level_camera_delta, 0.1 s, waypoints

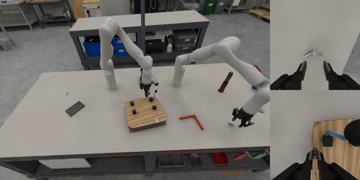R 57 806 756, 0 100 0, 22 0 -98, 11. L 683 843 490, 0 100 0, 27 0 -96, 46. Camera 929, -3 71 71, 100 5 0

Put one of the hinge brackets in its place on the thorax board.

R499503499500500499490 L500499500
